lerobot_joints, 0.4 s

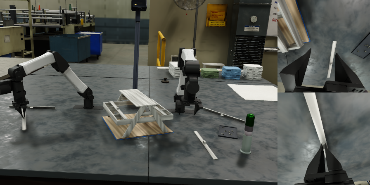R joints -44 41 67 74 82 -68, 351 -602 40, 7 12 -99, -41 91 8, 7. L joints 1 25 76 79 90 1, 398 295 111, -1 1 -100, 1 100 1, 75. Camera 1751 82 589, -96 -3 -27, -4 100 3
{"right_j1.pos": -43.8, "right_j2.pos": 40.7, "right_j3.pos": 66.9, "right_j4.pos": 74.2, "right_j5.pos": 82.1, "right_j6.pos": -68.0, "right_grip.pos": 9, "left_j1.pos": 1.0, "left_j2.pos": 25.2, "left_j3.pos": 76.0, "left_j4.pos": 79.4, "left_j5.pos": 90.3, "left_j6.pos": 0.7, "left_grip.pos": 100}

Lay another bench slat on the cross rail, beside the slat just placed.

{"right_j1.pos": -33.2, "right_j2.pos": 33.8, "right_j3.pos": 71.1, "right_j4.pos": 79.7, "right_j5.pos": 84.0, "right_j6.pos": -57.0, "right_grip.pos": 0, "left_j1.pos": 1.0, "left_j2.pos": 25.2, "left_j3.pos": 76.0, "left_j4.pos": 79.4, "left_j5.pos": 90.3, "left_j6.pos": 0.7, "left_grip.pos": 100}
